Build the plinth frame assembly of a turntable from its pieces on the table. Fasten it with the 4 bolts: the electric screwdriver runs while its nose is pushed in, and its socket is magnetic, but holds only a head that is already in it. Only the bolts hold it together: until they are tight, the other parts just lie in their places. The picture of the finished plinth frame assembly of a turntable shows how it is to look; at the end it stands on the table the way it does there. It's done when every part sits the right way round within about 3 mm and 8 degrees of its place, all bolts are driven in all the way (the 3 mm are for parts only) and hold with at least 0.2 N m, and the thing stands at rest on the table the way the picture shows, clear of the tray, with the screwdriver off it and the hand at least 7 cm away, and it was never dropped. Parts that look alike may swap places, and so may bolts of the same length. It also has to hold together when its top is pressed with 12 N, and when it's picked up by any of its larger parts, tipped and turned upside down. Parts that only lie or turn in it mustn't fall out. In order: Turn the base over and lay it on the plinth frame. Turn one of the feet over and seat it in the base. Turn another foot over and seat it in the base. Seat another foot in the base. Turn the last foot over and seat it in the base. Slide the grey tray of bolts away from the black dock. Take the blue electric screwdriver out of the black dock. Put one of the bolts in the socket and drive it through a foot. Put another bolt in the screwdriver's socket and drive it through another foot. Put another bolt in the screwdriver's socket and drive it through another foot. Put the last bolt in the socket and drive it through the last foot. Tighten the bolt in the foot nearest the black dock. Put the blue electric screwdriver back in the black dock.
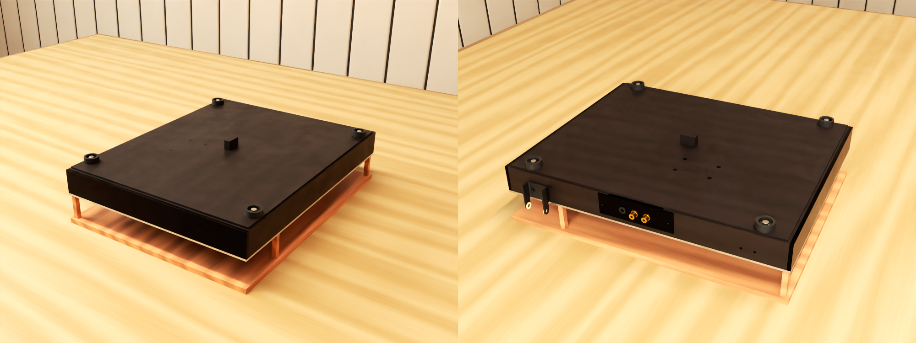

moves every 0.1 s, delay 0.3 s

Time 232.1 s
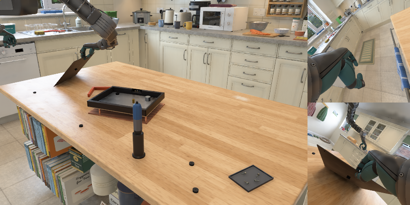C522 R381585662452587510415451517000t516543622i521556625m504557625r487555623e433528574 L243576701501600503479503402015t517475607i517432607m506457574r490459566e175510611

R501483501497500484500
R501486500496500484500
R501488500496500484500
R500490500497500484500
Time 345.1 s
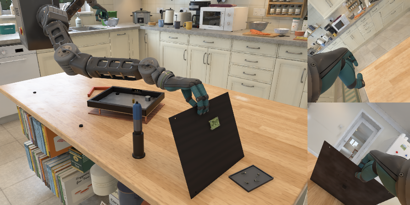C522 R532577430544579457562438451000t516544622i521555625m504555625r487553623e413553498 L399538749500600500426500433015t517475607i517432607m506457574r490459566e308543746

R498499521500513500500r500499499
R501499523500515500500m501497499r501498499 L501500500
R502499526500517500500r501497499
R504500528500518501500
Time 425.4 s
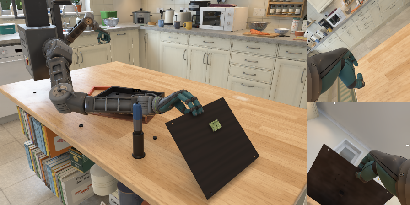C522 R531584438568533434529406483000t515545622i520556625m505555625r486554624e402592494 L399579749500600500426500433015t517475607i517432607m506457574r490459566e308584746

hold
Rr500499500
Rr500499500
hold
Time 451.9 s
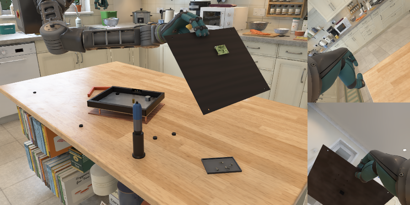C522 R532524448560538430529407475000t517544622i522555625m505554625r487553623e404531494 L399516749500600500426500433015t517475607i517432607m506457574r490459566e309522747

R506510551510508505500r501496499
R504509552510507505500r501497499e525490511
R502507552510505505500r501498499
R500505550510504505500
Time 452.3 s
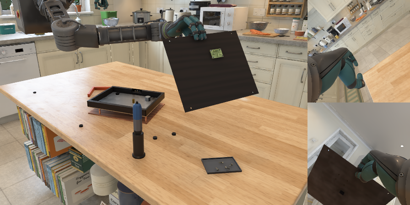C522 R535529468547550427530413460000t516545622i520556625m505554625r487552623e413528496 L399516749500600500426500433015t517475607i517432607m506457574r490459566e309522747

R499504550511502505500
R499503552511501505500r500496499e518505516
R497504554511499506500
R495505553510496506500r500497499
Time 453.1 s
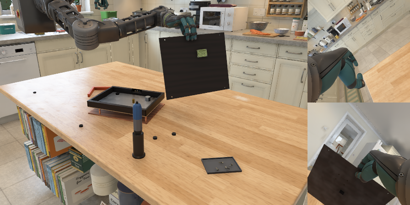C522 R533535511534575443540434437000t516545622i520556625m505555625r487553623e428530508 L399516749500600500426500433015t517475607i517432607m506457574r490459566e308522747

R492500538508484508500
R492499535507484508500
R493498531506483507500e498500497
R493498529505483507500
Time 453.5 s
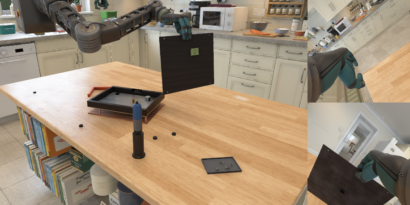C522 R530536531535585460557447438000t516545622i520556625m505555625r488553623e429533511 L399516749500600500426500433015t517475607i517432607m506457574r490459566e308522747

R492499527505482507500
R493499528505482507500
R493500527504483506500
R494500526504483506500r500497499
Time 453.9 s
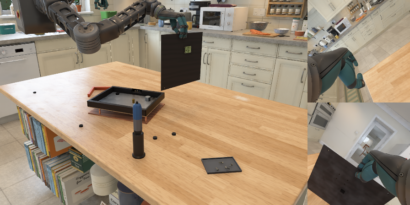C522 R527536544533591475576458450000t516545622i520555625m505555625r488553623e429534510 L399516749500600500426500433015t517475607i517432607m506457574r490459566e309522747

R494500524503482507500
R494500523502482507500e500497498
R495499520501484506500
R496499517501486505500t500522489
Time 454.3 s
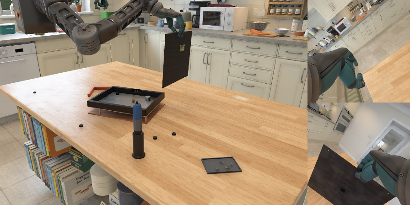C522 R524536555529595488590469469000t516545622i520555625m505555625r487553623e428535510 L399516749500600500426500433015t517475607i517432607m506457574r490459566e309522747

R497499513501489503500
R498499509501493502500
hold
R500500501
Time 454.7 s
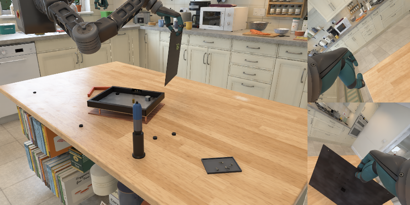C522 R522536564523597495597476489000t516545622i520555625m505555625r487553623e428534510 L399516749500600500426500433015t517475607i517432607m506457574r490459566e309522747

hold
hold
hold
hold
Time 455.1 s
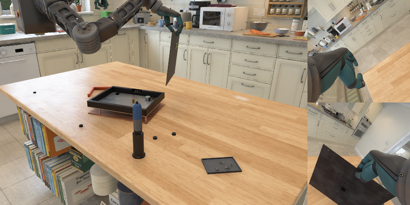C522 R521536565522597497597478493000t516545622i520555625m505555625r487553623e428534510 L399516749500600500426500433015t517475607i517432607m506457574r490459566e309522747

hold
hold
hold
R500500500500499500500
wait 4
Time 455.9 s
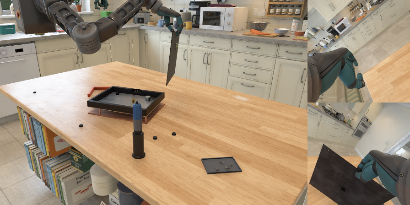C522 R521536565522597497597478493000t516545622i520555625m505555625r487553623e428534510 L399516749500600500426500433015t517475607i517432607m506457574r490459566e309522747

hold
Rr501498499
hold
hold
Rr500497499
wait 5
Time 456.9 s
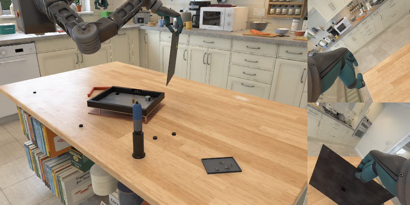C522 R521536565522597497597478493000t516545622i520555625m505555625r487553623e428534510 L399516749500600500426500433015t517475607i517432607m506457574r490459566e309522747

hold
hold
hold
hold
Rr500498499
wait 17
Rt501522490
hold
hold
Rt501522489
hold
hold
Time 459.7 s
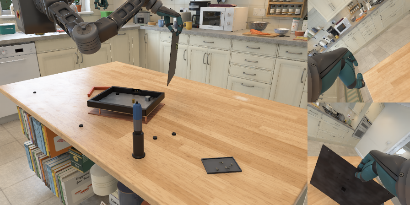C522 R521536565522597497597478493000t516545622i520555625m505555625r487553623e428534510 L399516749500600500426500433015t517475607i517432607m506457574r490459566e309522747

hold
hold
hold
hold
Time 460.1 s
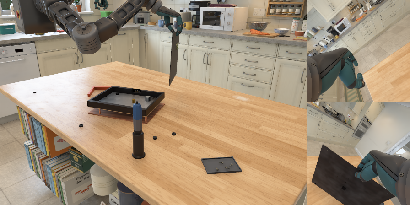C522 R521536565522597497597478493000t516545623i520555625m505555625r487553623e428534510 L399516749500600500426500433015t517475607i517432607m506457574r490459566e309522747

hold
hold
hold
hold
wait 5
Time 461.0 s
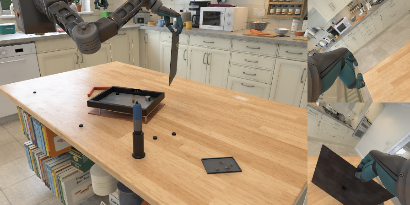C522 R521536565522597497597478493000t516545623i520555625m505555625r487553623e428534510 L399516749500600500426500433015t517475607i517432607m506457574r490459566e309522747

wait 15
Ri500479489m499495498
R500499502500499501500t501519491i500481491m499496498
R499499504500497502500t500517492i500483492m500497498
R499500507500493503500t501515493
R497500512500489503500i503484493m500498499
R496500516500485504500t501514493
R496500519500483506500t500514494i500485494
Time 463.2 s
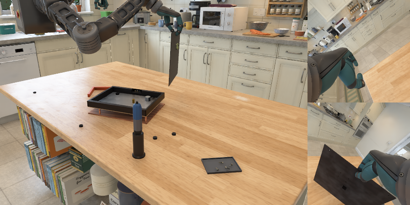C522 R521536566521598497598479495000t515544622i517556625m504555625r487553623e429533510 L399516749500600500426500433015t517475607i517432607m506457574r490459566e309522747

R496501520500481506500i499486494
R496500521499481505500i499487494
R496501521499481505500
R496500521499481505500m501498499
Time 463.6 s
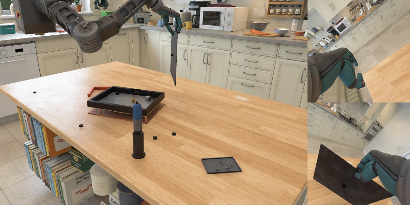C522 R520537572515599500598485514000t516543623i521555625m504555625r487553623e430532511 L399516749500600500426500433015t517475607i517432607m506457574r490459566e309522747

R496500521499481505500
R495500520499480504500t499514494
R496501519499480503500
R496501518499481502500
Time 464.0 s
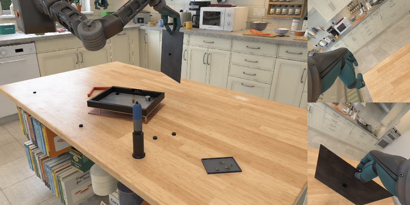C522 R518537580508600502593492537000t516543623i522555625m504555625r487553623e433531514 L399516749500600500426500433015t517475607i517432607m506457574r490459566e309522747

R496501518498481502500r501497499
R495502518498480502500
R496502518499480502500
R496502518499481502500t500514494
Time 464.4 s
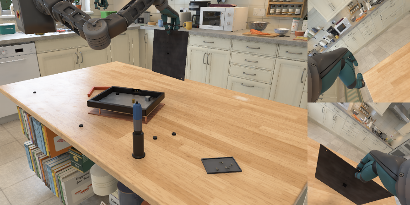C522 R516538589503600501577497564000t516543623i522555625m504555625r487553623e437531518 L399516749500600500426500433015t517475607i517432607m506457574r490459566e309522747

R497502517499481501500
R497504516499480501500
R496506515500480501500r500498499
R496506516500480500500
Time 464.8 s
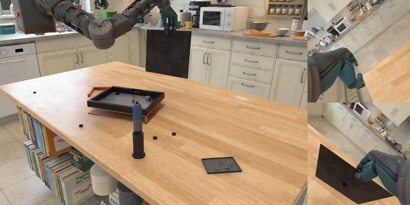C522 R514538596500600499557501582000t516543623i522555625m504555625r487553623e441531524 L399516749500600500426500433015t517475607i517432607m506457574r490459566e309522747

R496507515500480500500
R497508514500481500500m500499500
R497510513500481500500
R497511513500480500500
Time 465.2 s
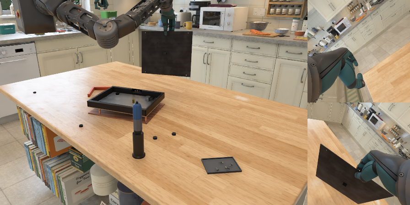C522 R512541602500600498531502595000t517543623i522555625m504555625r487553623e445532531 L399516749500600500426500433015t517475607i517432607m506457574r490459566e309522747

R498512513500480500500m500498499
R499512513500480500500r501497499
R499512512500481500500t499515494
R499514511500480500500
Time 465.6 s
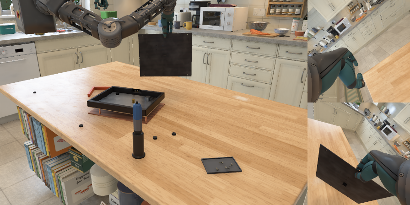C522 R511544607500600498508502600000t517543623i522555625m504555626r487553623e447533538 L399516749500600500426500433015t517475607i517432607m506457574r490459566e309522747

R499515510501480500500
R499515509501480500500
R498516508500481500500
R499517506500481500500
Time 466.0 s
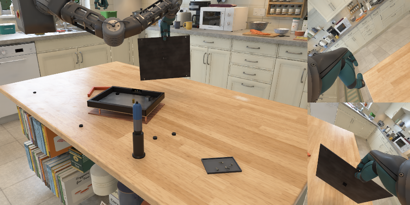C522 R510549613501600498480502598000t516543623i522555625m504555625r488553623e450532546 L399516749500600500426500433015t517475607i517432607m506457574r490459566e309522747

R499517505500482500500
R500515504500484500500r500498499
R500511503500488500500
R500507502500492500500
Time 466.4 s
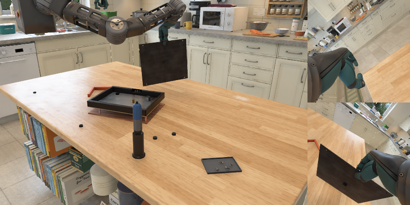C522 R510557616501600499450501587000t516543623i522555625m504555625r488553623e452531553 L399516749500600500426500433015t517475607i517432607m506457574r490459566e309522747

R500503501500495500500r500497499
R500501501
Rt500515493
Rr501498499
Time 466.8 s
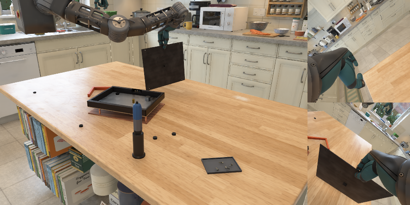C522 R510562618501600500435500576000t516543623i522555625m504555625r487553623e453530559 L399516749500600500426500433015t517475607i517432607m506457574r490459566e309522747

hold
hold
Rr500497499
hold
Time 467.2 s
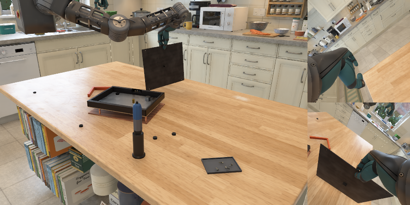C522 R510562618501600500434500575000t517543623i522555625m504555625r487553623e453529560 L399516749500600500426500433015t517475607i517432607m506457574r490459566e309522747

hold
Rr500498499
hold
hold
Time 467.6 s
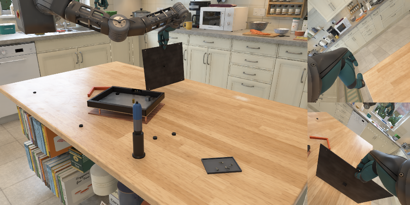C522 R510562618501600500434501575000t517543623i522555625m504555625r487553623e453529560 L399516749500600500426500433015t517475607i517432607m506457574r490459566e309522747

hold
hold
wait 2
Rr501497499
hold
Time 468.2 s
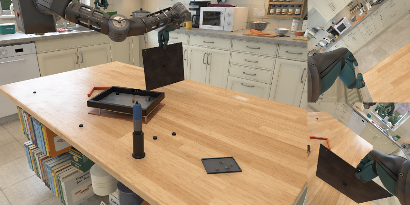C522 R510562618501600500434501575000t517543623i522555625m504555625r487553623e453529560 L399516749500600500426500433015t517475607i517432607m506457574r490459566e309522747

hold
hold
Rr500498499
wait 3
Rr501497499
Rt499516493
hold
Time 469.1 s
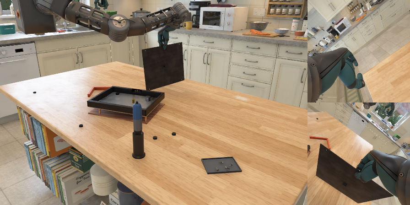C522 R510562618501600500434501575000t517543623i522555625m504555625r487553623e453529560 L399516749500600500426500433015t517475607i517432607m506457574r490459566e309522747

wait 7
Rr500498499
hold
Rt500516493
Rr500497499
hold
hold
hold
Rr501498499
hold
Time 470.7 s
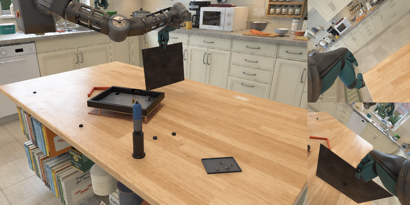C522 R510562618501600500434501575000t516543623i522555625m504555625r487553623e453529560 L399516749500600500426500433015t517475607i517432607m506457574r490459566e309522747

hold
Rr500497499
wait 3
Rr501498499
hold
hold
Rr500497499
hold
hold
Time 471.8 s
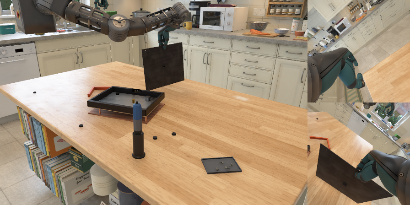C522 R510562618501600500434501575000t517543623i522555625m504555625r488553623e453529560 L399516749500600500426500433015t517475607i517432607m506457574r490459566e309522747

Rr500498499
hold
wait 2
Rr501497499
hold
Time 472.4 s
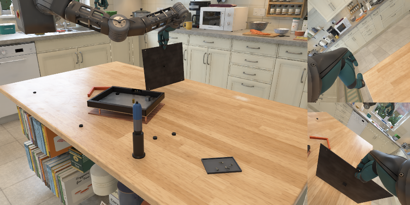C522 R510562618501600500434501575000t516543623i522555625m504555625r487553623e453529560 L399516749500600500426500433015t517475607i517432607m506457574r490459566e309522747

R500501500
R500503500
R500505500r500498499
R501506500
R501506500
R501506500
R500505499r501497499
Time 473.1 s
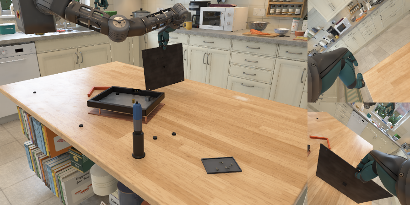C522 R510563618501600500434501575000t517543623i522555625m504555625r488553623e453530560 L399516749500600500426500433015t517475607i517432607m506457574r490459566e309522747

R500505499
R500505499
R500506500
R500505500
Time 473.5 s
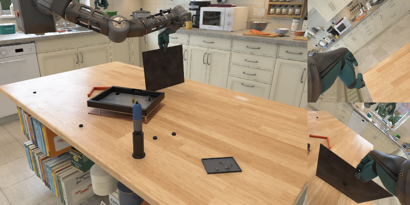C522 R510566618501600500434500575000t516543623i522555625m504555625r487553623e453531560 L399516749500600500426500433015t517475607i517432607m506457574r490459566e309522747

R501505499
R501504499
R500504500
R500504501r500498499
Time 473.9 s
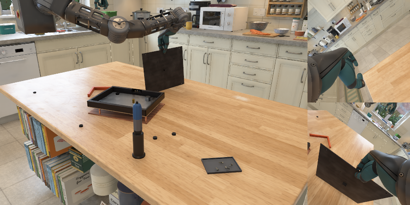C522 R510568618501600500434500575000t517543623i522555625m504555625r488553623e453531560 L399516749500600500426500433015t517475607i517432607m506457574r490459566e309522747

R500505501
R500504500
R499505499r500497499
R499500499t500517493i498488495
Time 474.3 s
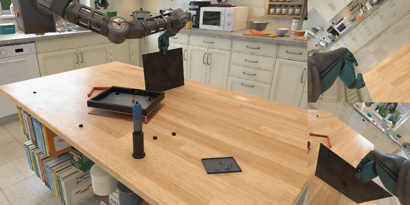C522 R510570618501600500434501575000t516543623i522555625m504555625r488553623e452532560 L399516749500600500426500433015t517475607i517432607m506457574r490459566e309522747

hold
hold
hold
hold
